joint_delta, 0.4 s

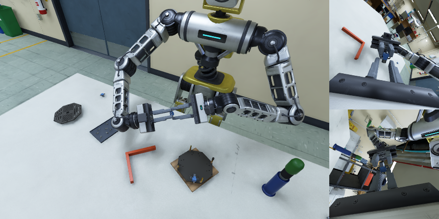R joints 51 28 -75 62 -7 89 108, 411 -31 200, -40 85 34, -60 -53 60, 14. L joints 19 37 -46 127 -130 38 31, 382 -21 184, 40 -85 -33, -60 -52 61, 27. Torso joints 413. Base. Camera 842 157 658, -66 -32 -68, -47 88 4

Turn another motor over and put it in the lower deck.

R500500500500500500500486 L500501500498502498498473 B500500500
